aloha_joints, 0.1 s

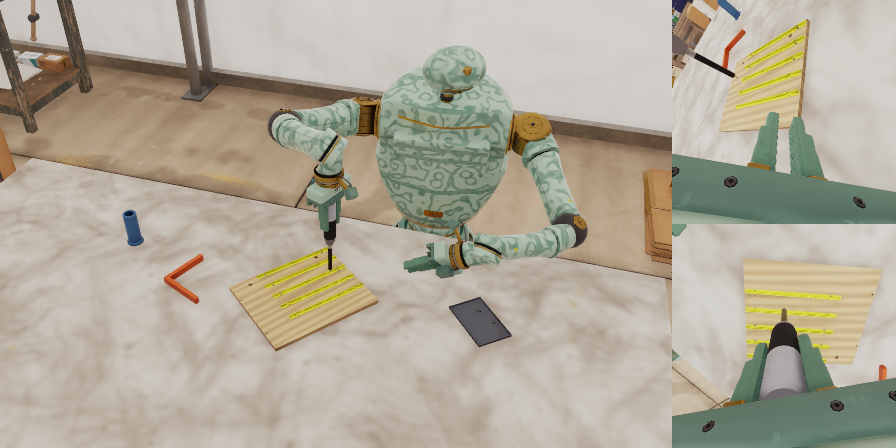R joints 125 36 -87 77 -128 135 -69, 597 -230 259, -1 1 -100, 89 -46 -1, 31. L joints 79 27 -61 89 127 -70 87, 559 -28 120, -9 -87 -49, -42 48 -77, 13. Torso joints 177. Base. Camera 1832 58 1240, -77 -17 -61, -22 98 0
[1.371, 0.473, -1.069, 1.553, 2.221, -1.223, 1.526, 0.12, 2.185, 0.621, -1.525, 1.343, -2.229, 2.355, -1.211, 0.28, 0.177, 0.000, 0.000, 0.000]

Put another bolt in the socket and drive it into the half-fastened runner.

[1.378, 0.504, -1.039, 1.586, 2.152, -1.336, 1.242, 0.12, 2.167, 0.641, -1.575, 1.218, -2.233, 2.297, -1.332, 0.19, 0.177, 0.000, 0.000, 0.000]
